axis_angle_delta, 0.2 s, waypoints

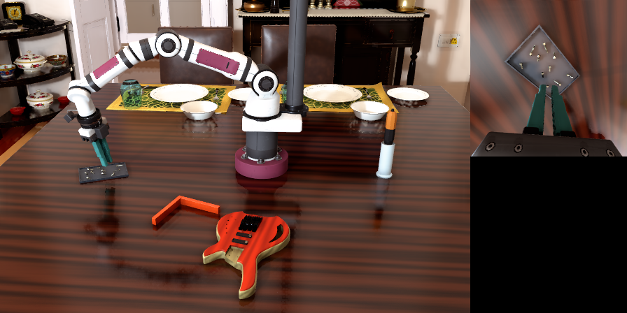R 84 -478 815, -20 13 -97, -86 44 24, 10. Camera 1430 4 1467, -90 -6 -42, -6 100 -1

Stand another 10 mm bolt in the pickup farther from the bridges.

position: -1.4 -2.0 -0.9; rotation: -0.32 -0.40 0.86 7.0
